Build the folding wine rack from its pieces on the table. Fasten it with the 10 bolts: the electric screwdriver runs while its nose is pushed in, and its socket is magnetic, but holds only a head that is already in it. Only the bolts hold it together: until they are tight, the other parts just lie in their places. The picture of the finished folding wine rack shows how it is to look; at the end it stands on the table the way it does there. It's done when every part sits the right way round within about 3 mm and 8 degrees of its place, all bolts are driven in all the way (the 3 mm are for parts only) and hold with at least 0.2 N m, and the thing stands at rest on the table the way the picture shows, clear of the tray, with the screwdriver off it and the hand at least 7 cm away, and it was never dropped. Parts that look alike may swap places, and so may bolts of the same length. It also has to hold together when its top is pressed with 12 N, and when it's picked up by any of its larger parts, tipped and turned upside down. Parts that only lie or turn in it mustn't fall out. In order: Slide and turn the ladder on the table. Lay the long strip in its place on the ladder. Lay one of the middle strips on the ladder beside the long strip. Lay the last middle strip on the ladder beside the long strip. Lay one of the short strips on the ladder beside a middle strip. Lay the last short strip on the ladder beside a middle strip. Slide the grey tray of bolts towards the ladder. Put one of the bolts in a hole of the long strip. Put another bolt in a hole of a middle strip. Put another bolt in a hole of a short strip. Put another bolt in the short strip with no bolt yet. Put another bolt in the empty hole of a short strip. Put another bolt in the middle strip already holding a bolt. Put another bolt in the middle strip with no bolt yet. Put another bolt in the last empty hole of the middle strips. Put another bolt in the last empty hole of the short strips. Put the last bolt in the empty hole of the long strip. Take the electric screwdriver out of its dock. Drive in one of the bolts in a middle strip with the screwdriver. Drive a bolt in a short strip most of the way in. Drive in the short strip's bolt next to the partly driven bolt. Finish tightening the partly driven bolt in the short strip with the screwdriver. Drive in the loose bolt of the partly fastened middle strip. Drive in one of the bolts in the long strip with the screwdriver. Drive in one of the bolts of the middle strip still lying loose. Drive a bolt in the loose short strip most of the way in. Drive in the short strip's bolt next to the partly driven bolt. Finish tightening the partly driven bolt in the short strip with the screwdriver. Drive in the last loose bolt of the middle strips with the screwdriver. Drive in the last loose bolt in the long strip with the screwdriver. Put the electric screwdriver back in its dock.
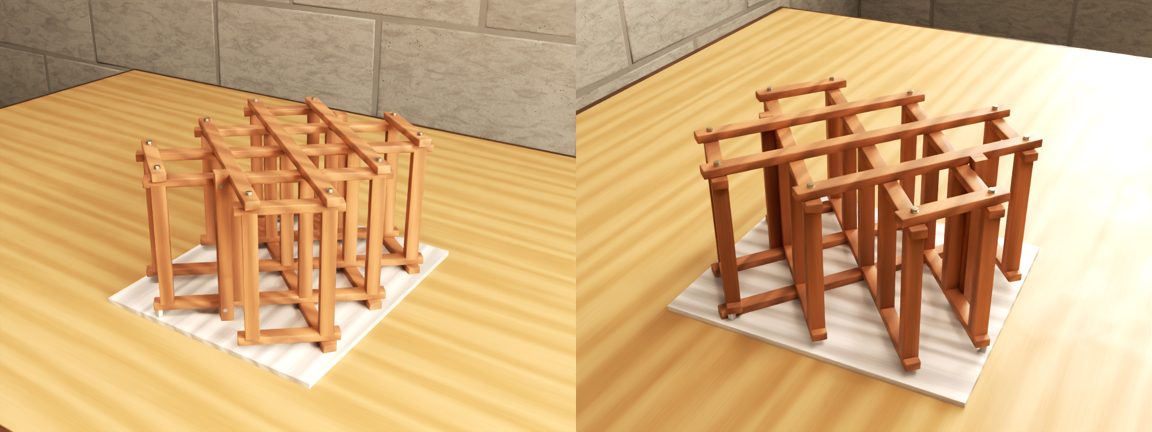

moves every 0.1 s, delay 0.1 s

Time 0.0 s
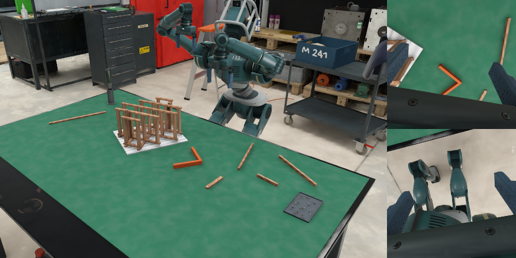C527 R487617734499600500425500566110e453598791 L528639640499600501576501435110e595616650

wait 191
B507496500
B519489500
B532482500
B541476500
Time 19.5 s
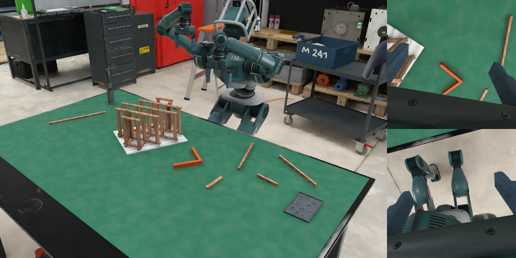C527 R484617733499600499425500566110e449598790 L525638639499600500576501435110e591616648

B546473500
B545474500
B540477500
B530483501
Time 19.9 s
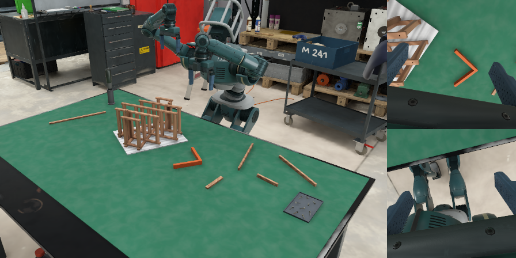C527 R460617724499600500425500566110e423598781 L501639631499600501576501435110e566616639

B517490501
hold
hold
hold
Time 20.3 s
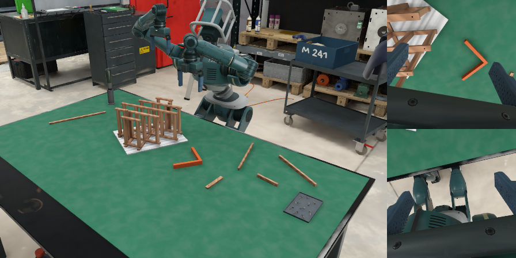C527 R453617722499600500425500566110e419598779 L494639628499600501576501435110e561616638

hold
hold
hold
hold
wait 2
